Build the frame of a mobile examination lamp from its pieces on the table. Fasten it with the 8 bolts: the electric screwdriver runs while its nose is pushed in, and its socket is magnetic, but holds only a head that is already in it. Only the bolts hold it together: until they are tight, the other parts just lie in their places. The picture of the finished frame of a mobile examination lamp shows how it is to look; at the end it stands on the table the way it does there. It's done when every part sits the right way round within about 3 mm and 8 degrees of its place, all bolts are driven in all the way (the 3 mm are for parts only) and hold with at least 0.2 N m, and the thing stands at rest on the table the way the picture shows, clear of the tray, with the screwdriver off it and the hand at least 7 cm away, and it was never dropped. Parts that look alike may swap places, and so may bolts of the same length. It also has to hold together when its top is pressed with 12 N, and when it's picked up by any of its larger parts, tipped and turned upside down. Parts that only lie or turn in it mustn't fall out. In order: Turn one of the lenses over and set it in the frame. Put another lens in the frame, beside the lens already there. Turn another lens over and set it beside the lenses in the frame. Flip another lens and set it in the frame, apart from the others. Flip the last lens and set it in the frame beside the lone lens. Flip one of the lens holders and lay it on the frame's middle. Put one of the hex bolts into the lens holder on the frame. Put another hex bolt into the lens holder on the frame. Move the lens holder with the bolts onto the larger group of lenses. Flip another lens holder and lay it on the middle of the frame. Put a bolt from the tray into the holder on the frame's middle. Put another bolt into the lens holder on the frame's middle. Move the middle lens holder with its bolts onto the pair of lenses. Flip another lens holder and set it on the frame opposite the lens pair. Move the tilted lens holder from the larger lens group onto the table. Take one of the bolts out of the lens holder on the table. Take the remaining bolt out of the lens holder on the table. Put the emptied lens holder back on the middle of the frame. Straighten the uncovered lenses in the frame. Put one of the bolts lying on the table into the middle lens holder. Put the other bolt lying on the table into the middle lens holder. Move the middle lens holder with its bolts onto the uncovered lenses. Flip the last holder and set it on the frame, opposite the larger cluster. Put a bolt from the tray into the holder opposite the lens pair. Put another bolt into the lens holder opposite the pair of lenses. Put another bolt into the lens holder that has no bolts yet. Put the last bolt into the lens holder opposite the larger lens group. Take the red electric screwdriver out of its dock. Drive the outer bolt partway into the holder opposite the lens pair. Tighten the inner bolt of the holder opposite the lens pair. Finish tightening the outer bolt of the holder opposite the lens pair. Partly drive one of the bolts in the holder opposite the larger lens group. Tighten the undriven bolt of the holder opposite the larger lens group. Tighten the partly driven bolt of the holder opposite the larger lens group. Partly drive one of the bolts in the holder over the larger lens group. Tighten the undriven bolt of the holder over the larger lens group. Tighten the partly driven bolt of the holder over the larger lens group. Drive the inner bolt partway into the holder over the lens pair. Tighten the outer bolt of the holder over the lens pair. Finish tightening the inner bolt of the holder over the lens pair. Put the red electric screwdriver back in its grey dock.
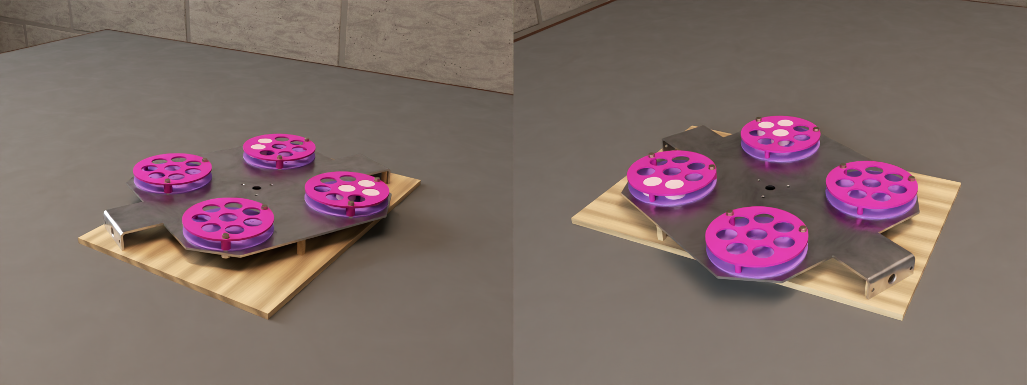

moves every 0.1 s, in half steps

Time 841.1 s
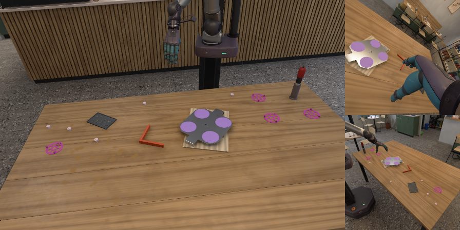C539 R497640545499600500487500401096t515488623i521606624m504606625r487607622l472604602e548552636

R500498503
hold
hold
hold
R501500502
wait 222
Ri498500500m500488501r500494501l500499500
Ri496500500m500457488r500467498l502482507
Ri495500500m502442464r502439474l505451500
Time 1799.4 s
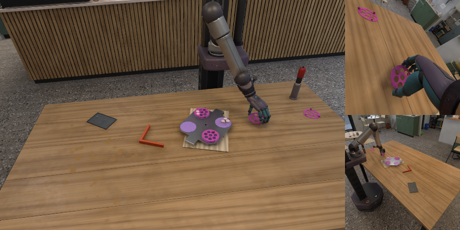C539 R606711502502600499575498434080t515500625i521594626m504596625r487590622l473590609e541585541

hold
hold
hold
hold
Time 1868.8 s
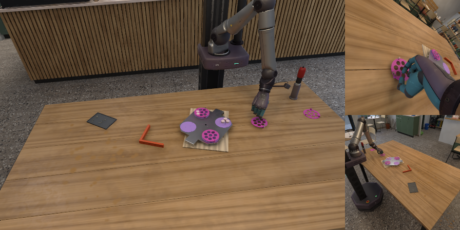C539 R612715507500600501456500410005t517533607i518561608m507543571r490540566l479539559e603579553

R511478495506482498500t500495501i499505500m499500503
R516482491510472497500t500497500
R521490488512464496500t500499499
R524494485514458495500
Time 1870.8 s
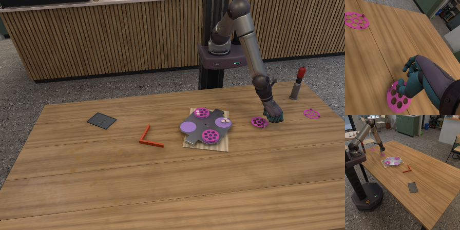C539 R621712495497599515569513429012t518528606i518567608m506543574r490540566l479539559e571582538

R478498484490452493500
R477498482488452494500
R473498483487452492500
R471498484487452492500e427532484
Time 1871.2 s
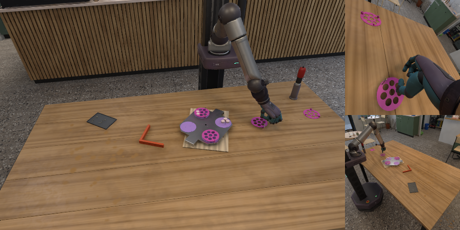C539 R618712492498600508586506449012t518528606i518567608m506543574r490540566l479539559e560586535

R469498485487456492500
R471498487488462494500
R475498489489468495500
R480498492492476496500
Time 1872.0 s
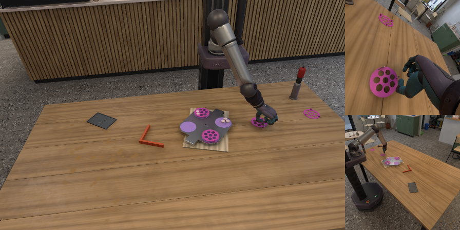C539 R613712489501600500596499473012t518528606i518567608m506543574r490540566l479539559e547591533

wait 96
Ri500499500
R498502501
R500508500t500502499i500498499
R500514500t500503499i500497499m501500498r500500498l500500498
R501518502m501500497r500500497
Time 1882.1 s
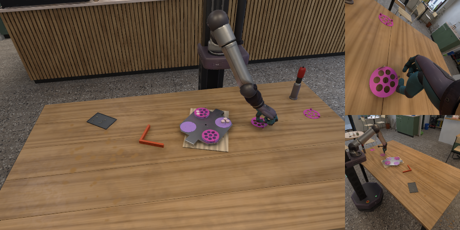C539 R613713489501600500596499473010t518529606i518565607m506543573r490540566l479539559e547592533

R500520503m500500497r500500497l500500497
R500518503t500501500m500500497r500500497
R498514501t500501500i500499500r500501498l500501498
R498510501t500499501i500500501m500500502r500500502l500500502
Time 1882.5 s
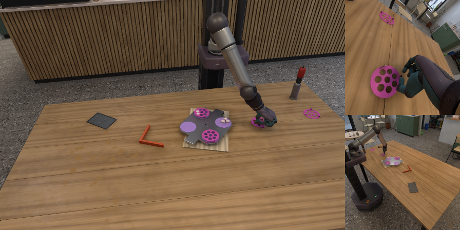C539 R613716489501600500596499473007t518531605i518563607m506543569r490541562l479539556e547595531

R498508501t500499501m500500505r500499503l500499503
Rr500499503
Rr500500502l500500502
hold
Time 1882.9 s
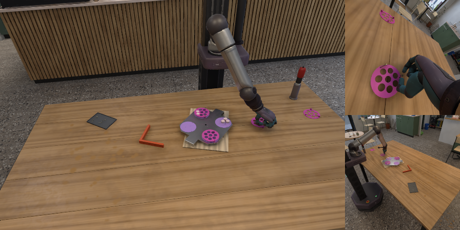C539 R613717489501600500596499473008t518530606i518563608m506543574r490540565l479538559e546596531

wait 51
Rt500505500i501495500
hold
Ri500494500
Rt500502500i500495500
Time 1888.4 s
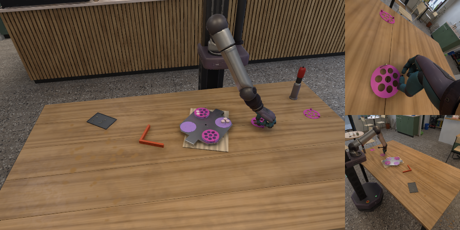C539 R613717489501600500596499473002t518535606i519559608m506543574r490540566l479539560e546596531

Ri500495500
Rt500502500i501494499
Rt500503500
Rt500500499i500498499
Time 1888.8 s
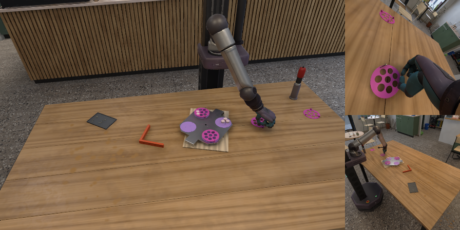C539 R613717489501600500596499473000t517536607i519553608m507543574r490540566l479539560e546596531

Rt500501498i500499499m500500498r500500498l500501498
Rt501503498i501497499m500500497r500500497l500500497
Rm500500497r500500497
Rm500500497r500501497l500500498
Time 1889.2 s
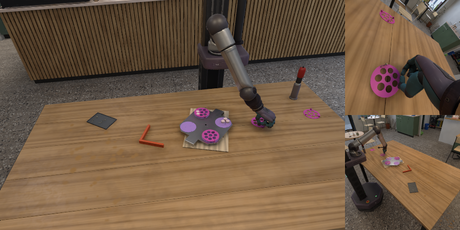C539 R613717489501600500596499473000t518537606i520552608m507543571r490540563l479539557e546596531

Rt501502499i500498499l500501498
Rm500501498
hold
hold
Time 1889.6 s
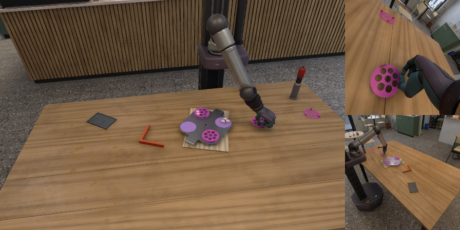C539 R613717489501600500596499473000t518536606i519552608m507544569r490541561l479540555e546596531

hold
hold
hold
Rr500500499
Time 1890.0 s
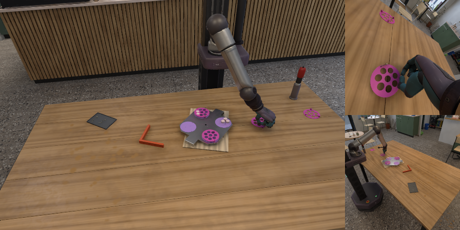C539 R613717489501600500596499473000t518536606i519552608m507544569r490541561l479540555e546596531

hold
hold
hold
hold
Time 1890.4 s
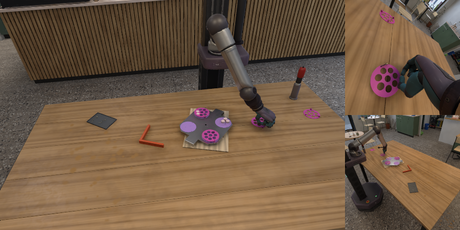C539 R613717489501600500596499473000t518536606i519552608m507544569r490541560l479540555e546596531

hold
hold
hold
hold
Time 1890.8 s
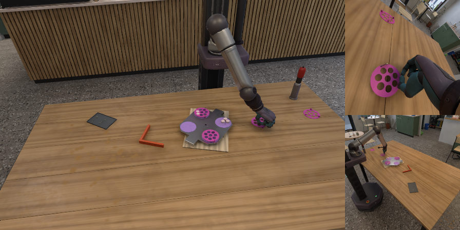C539 R613717489501600500596499473000t518536606i519552608m507544569r490541560l479540555e546596531

hold
hold
hold
hold
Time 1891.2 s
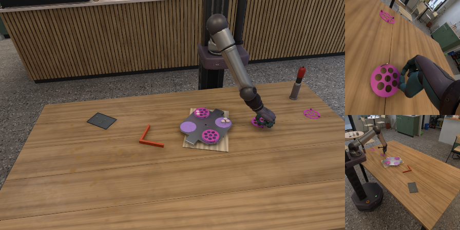C539 R613717489501600500596499473000t518536606i519552608m507544569r490541560l479540555e546596531

hold
hold
hold
hold
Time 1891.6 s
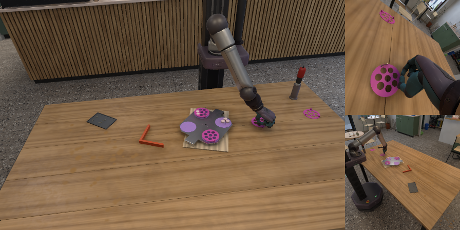C539 R613717489501600500596499473000t518536606i519552608m507544569r490541560l479540555e546596531

hold
hold
hold
hold
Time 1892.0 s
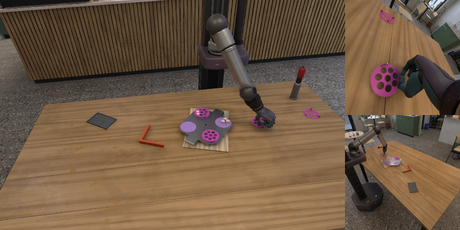C539 R613717489501600500596499473000t518536606i519552608m507544569r490541560l479540555e546596531

hold
hold
hold
hold
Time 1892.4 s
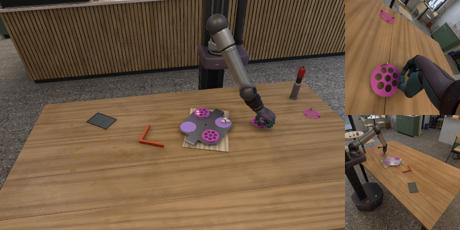C539 R613717489501600500596499473000t518536606i519552608m507544569r490541560l479540555e546596531

hold
hold
hold
hold
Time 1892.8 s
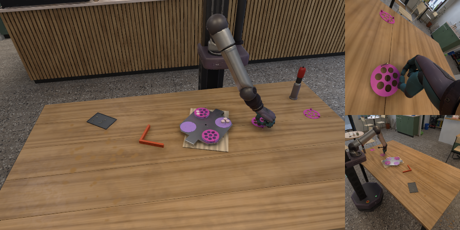C539 R613717489501600500596499473000t518536606i519552608m507544569r490541560l479540555e546596531

hold
hold
hold
hold
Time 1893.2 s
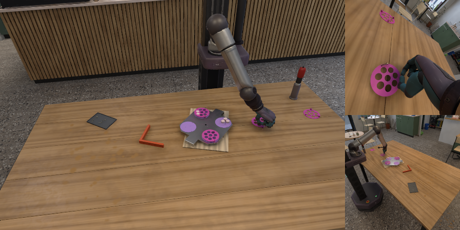C539 R613717489501600500596499473000t518536606i519552608m507544569r490541560l479540555e546596531

hold
hold
hold
hold
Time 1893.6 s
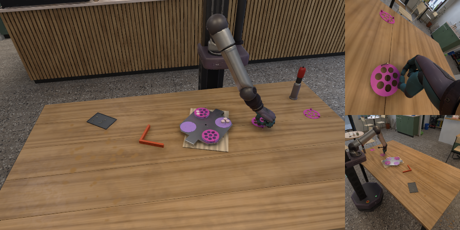C539 R613717489501600500596499473000t518536606i519552608m507544569r490541560l479540555e546596531

hold
hold
hold
hold
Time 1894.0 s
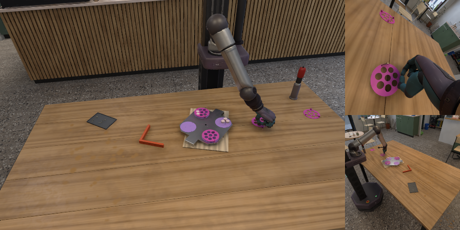C539 R613717489501600500596499473000t518536606i519552608m507544569r490541560l479540555e546596531

hold
hold
hold
R498498501
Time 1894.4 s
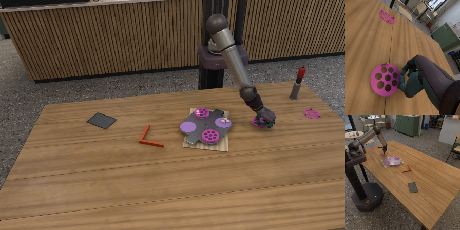C539 R613717489501600500596499473000t518536606i519552608m507544569r490541560l479540555e546596531

R498492501
R498486501
R501486502
R501490502
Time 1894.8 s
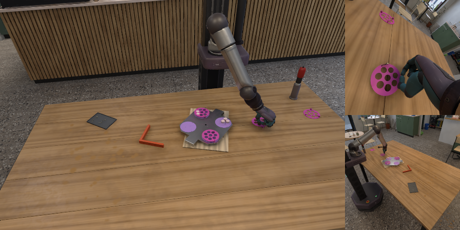C539 R613716489501600500596499473000t518536606i519552608m507544569r490541560l479540555e546595532

hold
hold
R498498501
hold
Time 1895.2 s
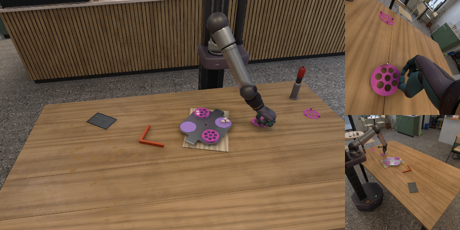C539 R613716489501600500596499473000t518536606i519552608m507544569r490541560l479540555e547594532

hold
hold
hold
hold
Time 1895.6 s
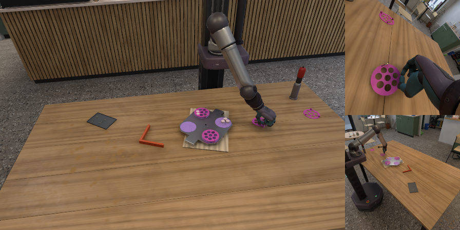C539 R613716489501600500596499473000t518536606i519552608m507544569r490541560l479540555e547594532

hold
hold
hold
hold
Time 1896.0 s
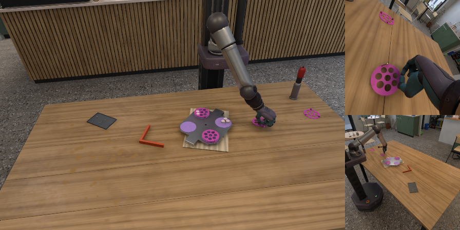C539 R613716489501600500596499473000t518536606i519552608m507544569r490541560l479540555e547594532

hold
hold
hold
hold
